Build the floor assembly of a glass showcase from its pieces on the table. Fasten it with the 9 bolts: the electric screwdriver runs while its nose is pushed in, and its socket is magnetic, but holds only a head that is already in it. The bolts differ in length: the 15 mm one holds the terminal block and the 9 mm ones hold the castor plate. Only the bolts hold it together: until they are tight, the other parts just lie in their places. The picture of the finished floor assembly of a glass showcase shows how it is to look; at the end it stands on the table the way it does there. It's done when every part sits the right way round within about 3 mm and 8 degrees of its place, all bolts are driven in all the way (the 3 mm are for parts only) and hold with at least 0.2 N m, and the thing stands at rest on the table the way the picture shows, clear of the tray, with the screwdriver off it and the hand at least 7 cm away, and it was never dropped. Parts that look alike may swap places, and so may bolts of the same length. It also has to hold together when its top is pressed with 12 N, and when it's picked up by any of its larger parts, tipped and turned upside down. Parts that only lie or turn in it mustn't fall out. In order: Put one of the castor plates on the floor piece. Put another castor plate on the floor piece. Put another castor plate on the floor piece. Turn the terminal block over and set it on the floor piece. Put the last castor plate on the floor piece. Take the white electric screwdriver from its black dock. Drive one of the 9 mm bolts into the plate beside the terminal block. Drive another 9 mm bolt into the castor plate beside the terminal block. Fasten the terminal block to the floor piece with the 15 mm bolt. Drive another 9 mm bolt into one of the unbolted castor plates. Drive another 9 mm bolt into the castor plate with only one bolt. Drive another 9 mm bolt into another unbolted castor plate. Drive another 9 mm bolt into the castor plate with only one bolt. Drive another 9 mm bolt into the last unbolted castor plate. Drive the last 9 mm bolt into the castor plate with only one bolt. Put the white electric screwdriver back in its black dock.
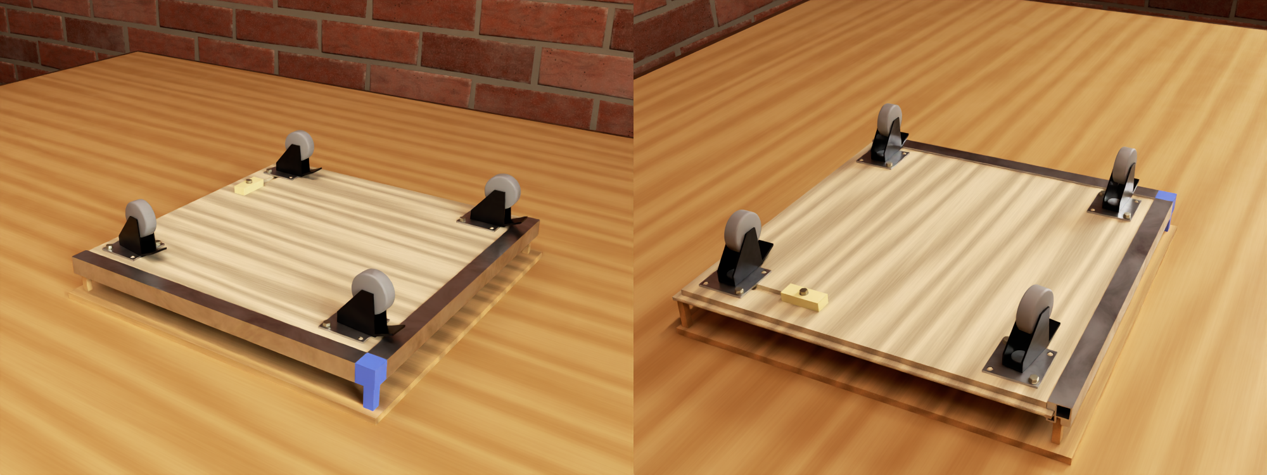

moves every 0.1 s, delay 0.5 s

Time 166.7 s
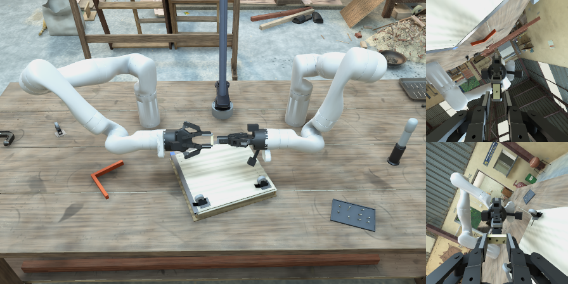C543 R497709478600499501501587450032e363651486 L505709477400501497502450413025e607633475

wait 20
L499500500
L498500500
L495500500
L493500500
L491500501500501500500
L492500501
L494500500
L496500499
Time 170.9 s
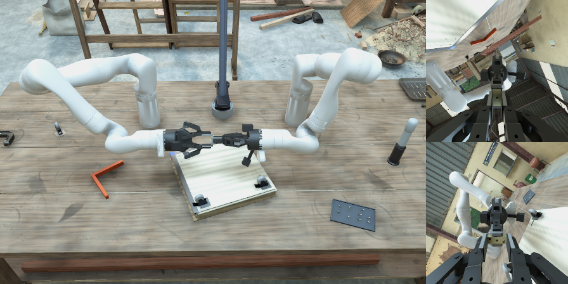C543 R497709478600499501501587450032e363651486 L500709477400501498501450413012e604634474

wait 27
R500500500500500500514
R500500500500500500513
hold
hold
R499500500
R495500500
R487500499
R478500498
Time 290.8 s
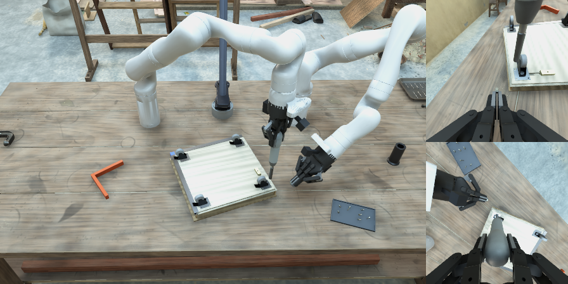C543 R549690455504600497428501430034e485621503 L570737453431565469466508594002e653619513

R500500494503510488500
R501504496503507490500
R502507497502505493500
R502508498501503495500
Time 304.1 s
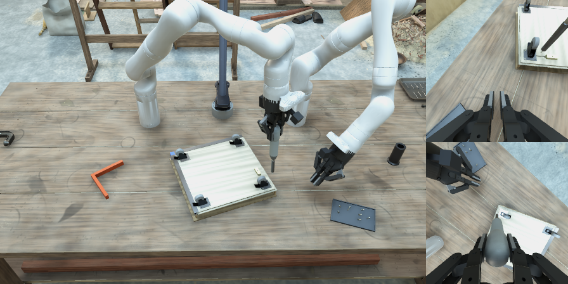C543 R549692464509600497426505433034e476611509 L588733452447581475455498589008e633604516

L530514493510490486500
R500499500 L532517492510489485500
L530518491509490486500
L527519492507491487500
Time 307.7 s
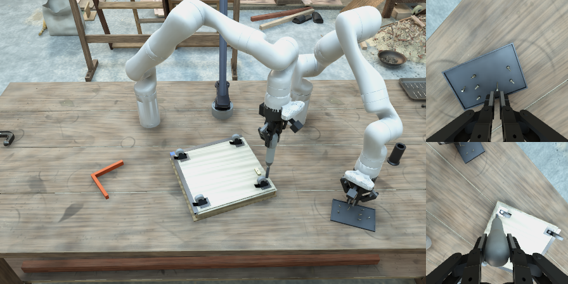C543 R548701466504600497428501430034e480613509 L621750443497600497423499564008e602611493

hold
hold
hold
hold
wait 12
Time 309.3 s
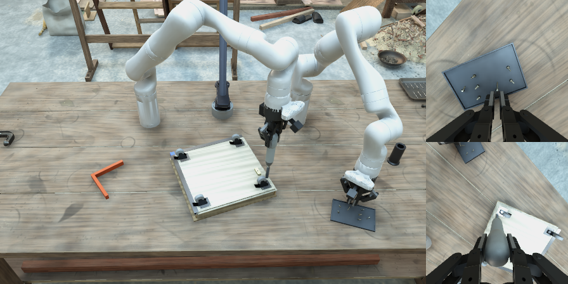C543 R548701466504600497428501430034e480613509 L621750443497600497423499564008e602611493

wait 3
R500500499 L499500500
R500502498 L499501499
R500503498 L497504497
R500503498 L495507494
L493509493
R500501500 L494509493
L496509495
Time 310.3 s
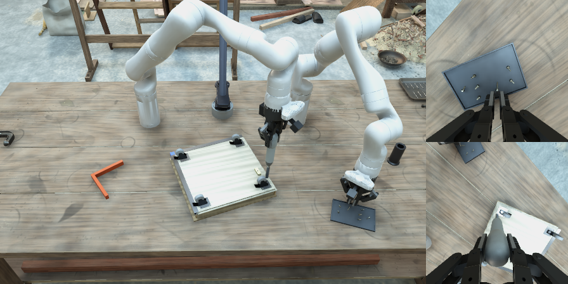C543 R548701466504600497428501430034e480613509 L621750443497600497423499564008e602611493

R501500501 L498507497
R501499501 L500505499
R500498502 L500504500
R499498501
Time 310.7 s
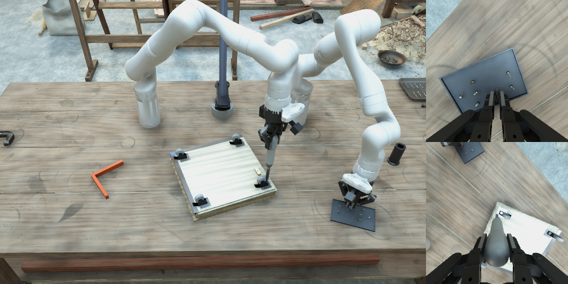C543 R548703465504600497428501430034e480614508 L619752441497600497423499564008e601613491

R498498500
R498499498
R499499498
R501499498
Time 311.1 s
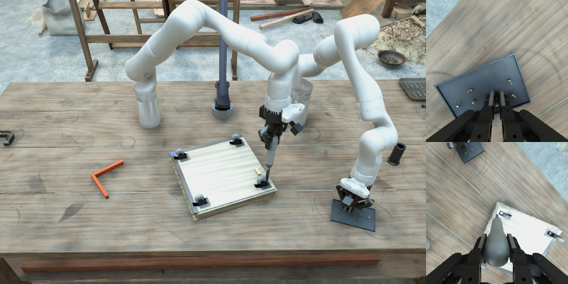C543 R549703465504600497428501431034e480614509 L618755439497600497423499564008e601615488

R502500499
hold
R500500501 L500501500
R499500501
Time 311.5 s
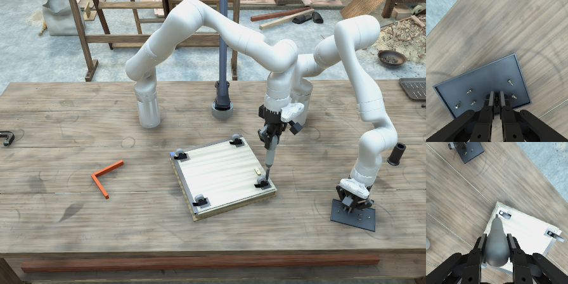C543 R548703465504600497428501430034e479613509 L618755439497600497423499564008e601615488

R499500501
R500500500
hold
hold
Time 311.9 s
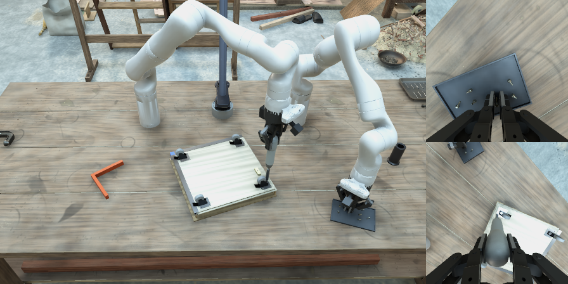C543 R548703465504600498428501430034e480614508 L618755439497600497423499564008e601615488

hold
hold
hold
hold
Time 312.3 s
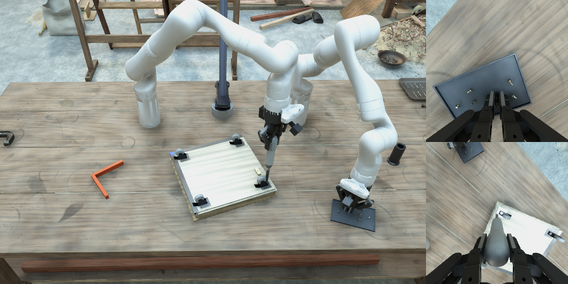C543 R548704465504600497428501430034e480614509 L618755439497600497423499564008e601615488

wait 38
R500500500
R500502500
R500505500
R500506500
R500509500
R500511500
R500512500
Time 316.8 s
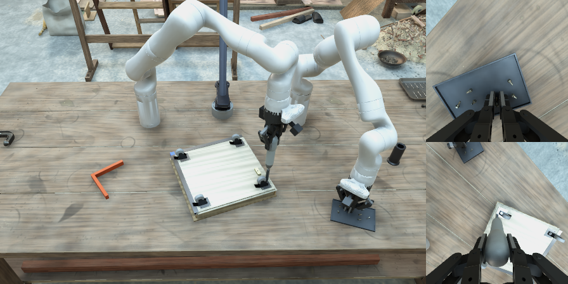C543 R548704465504600497428501430034e480614508 L618755439497600497423499564008e601615488

L500501500500500500492
hold
hold
hold
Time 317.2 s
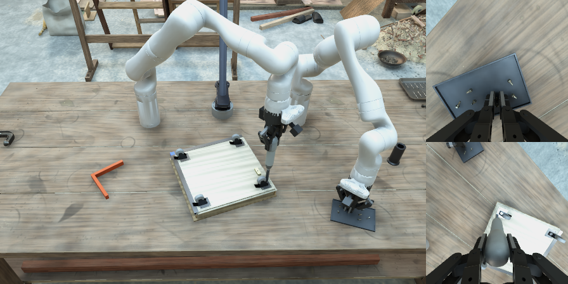C543 R548705465504600497428501430034e480614508 L618755439497600497423499564008e601615488

hold
L500499501
L500496501e497498502
L500490500
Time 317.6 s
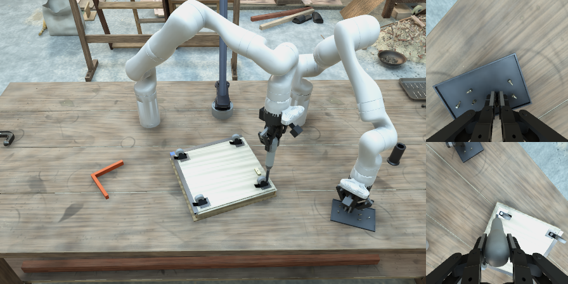C543 R548705465504600497428501431034e480614508 L618755439497600497423500564002e601615488

L498484499500499501500
L495483500501495503500
L493485501502491505500
L490488502504488507500
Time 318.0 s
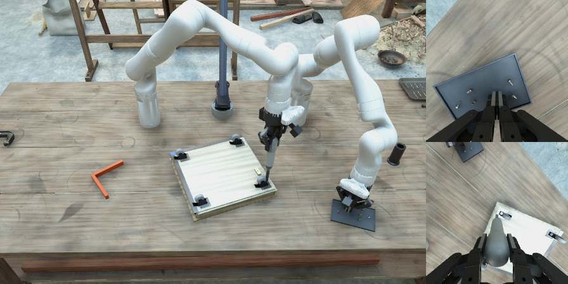C543 R548705465504600497428501430034e480614508 L618755439497600497423499564002e601615488

L488490502505486508500
L486492503506484509500
L486494503506483509500
L485494503507483509500
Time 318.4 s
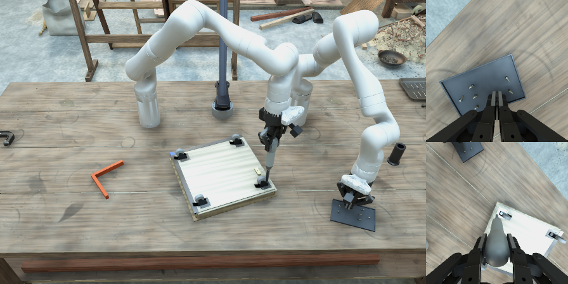C543 R548705465504600497428501430034e480614508 L617750439495600497421498562002e600612491

L485494503507484509500
L486495504508484509500
L486495503508484508500
L485494503509484508500
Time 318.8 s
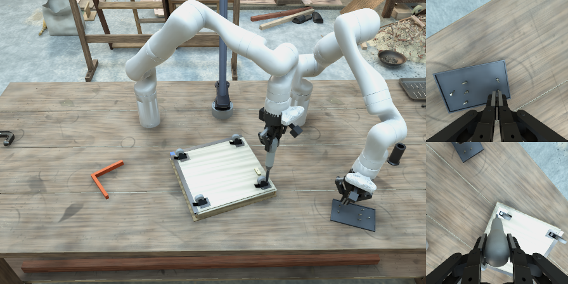C543 R548706465504600497428501430034e480614508 L612745440485599502412486545002e601612491

L485495504510484508500
L486496504510484508500
L485496503511485508500e502510491
L485496502511485507500
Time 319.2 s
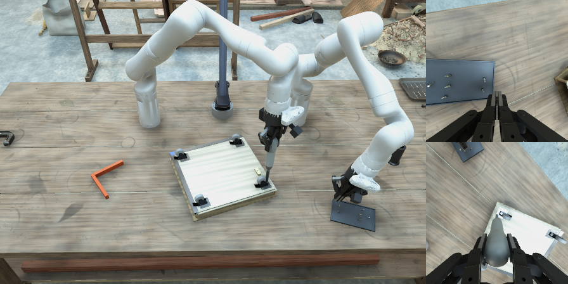C543 R548706465504600497428501430034e480614508 L606743442472596507406471520002e604614490

L485497503512486507500
L485497503512486507500
L486497504512486507500
L486498504513486506500
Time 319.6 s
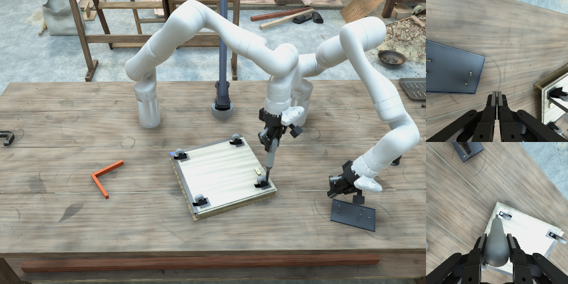C543 R548706465504600497428501430034e480614508 L599741443460591511408461493002e606617487

L486498503513486506500
L486498503514487506500
L486498503514488506500
L486499503515488506500
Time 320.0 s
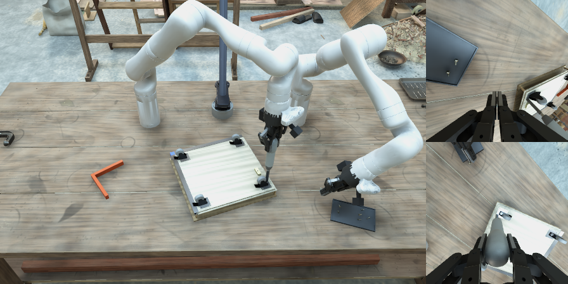C543 R548706465504600497428501430034e480614508 L593739444449584517417456467002e606621484

L486499503515488506500
R500504500 L486499503516488505500
R500498500 L486499503516489505500
R500493500 L485500504516490505500
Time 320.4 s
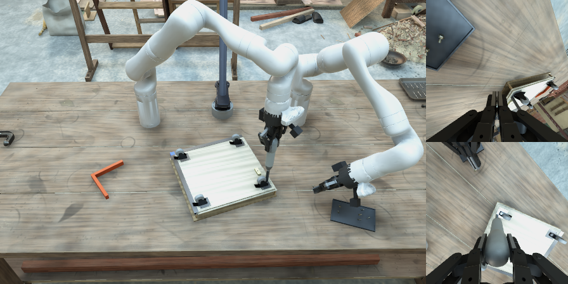C543 R548706465504600497428501430034e480614508 L587738446439576520429458443002e608626480

R500489501 L486501503516490505500
R499482501 L486501503517491505500
R499477502 L486501503517491505500
R499482503 L486501503517492505500
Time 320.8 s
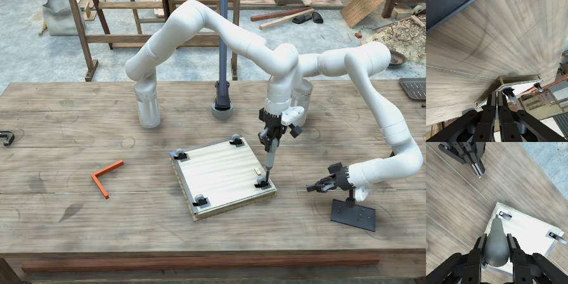C543 R548706465504600497428501430034e480614508 L582737447429566524444468424002e610631477

R500484502 L487501503517492504500
R500488501 L489501503514494503500
R500494500 L492501502509496502500
L496501501505498502500
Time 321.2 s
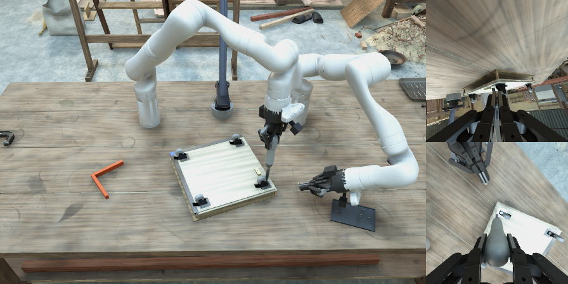C543 R548701465504600497428501431034e480613509 L576737448422555528457485411002e611638473

hold
L500500500
hold
hold
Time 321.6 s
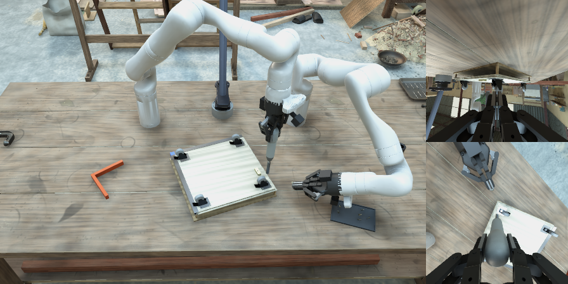C543 R548695466504600497428501430034e479613510 L570738449416544531468505405002e611645470

hold
hold
hold
hold
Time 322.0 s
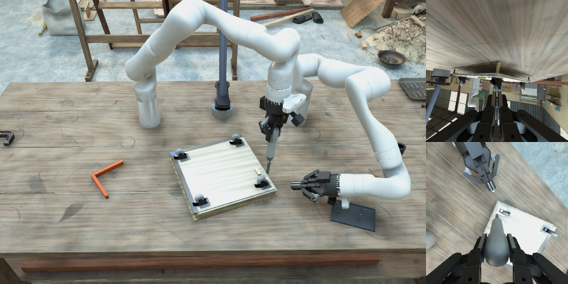C543 R548695466504600497428501430034e480613510 L569738450414541531469509405002e612647469

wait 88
R500498499500499500500
R501494496500498498500
R503489490500496496500
R506482481500494492500
R509480475500491489500
R510487473500491488500
R510495477500492489500
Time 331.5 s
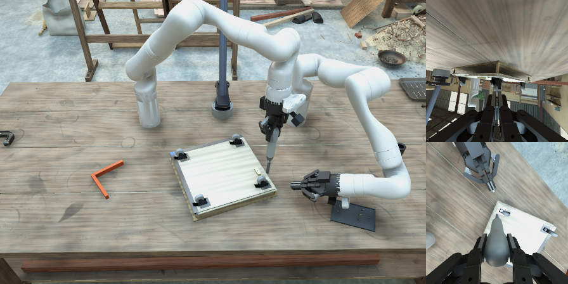C543 R548695466504600497429501430034e480613510 L569738450414541531469508405002e612647469

R507504485500494493500
R505507492500497496500
R504507498500499498500
R502504498
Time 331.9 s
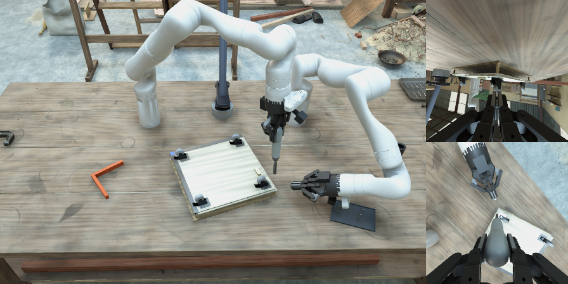C543 R551689459514599498435508424034e476613506 L569738450414541531469508405002e612647469

hold
hold
hold
hold
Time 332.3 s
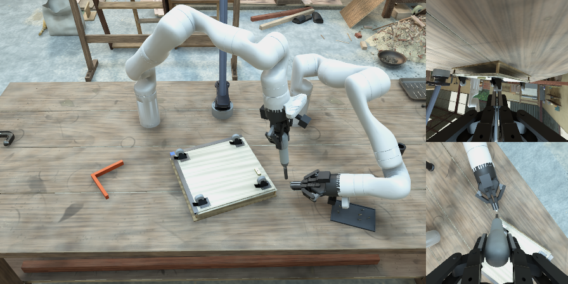C543 R554689452525597500444514419034e473615501 L569738450414541531469508405002e612647469

hold
hold
hold
hold
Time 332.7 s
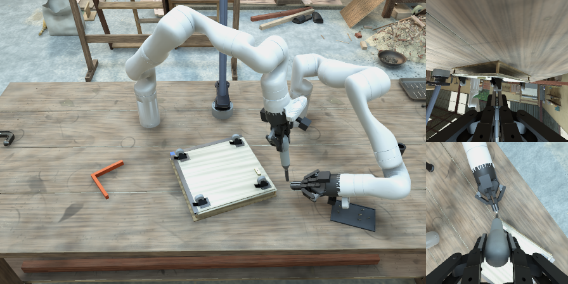C543 R554691452525597500444515419034e473615500 L569738450414541531469508405002e612647469

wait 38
R503500499
R505501498
R506501498
R505501497
R503501498
R502502499 L500499500
R501501501
R500500502
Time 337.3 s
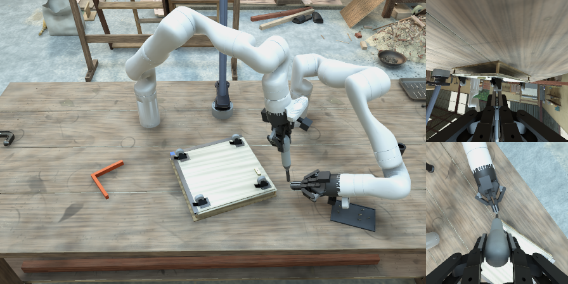C543 R555691451525597500444515419034e474616500 L569738450414541531469508405002e612647469

R499499500
R499498497
R501499498
R502499501
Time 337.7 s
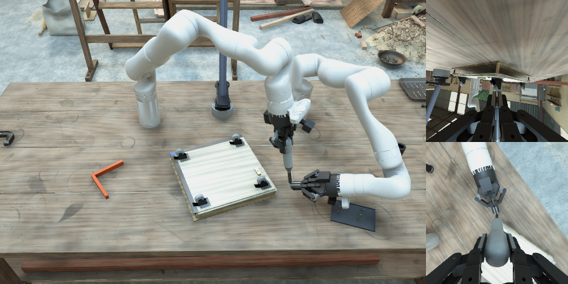C543 R557692451525597500444514419034e476618499 L569738450415541531469509405002e612647469

R501500502499500500500
R500501501
hold
hold
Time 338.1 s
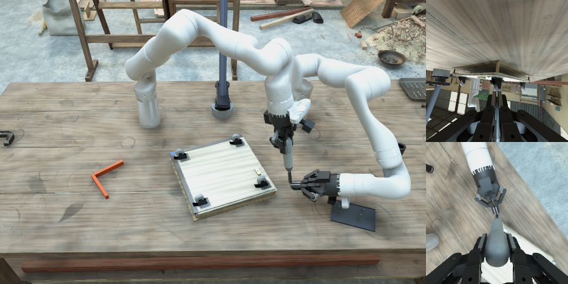C543 R557692450525597500444515419034e476618499 L569738450414541531469508405002e612646469

hold
hold
hold
hold
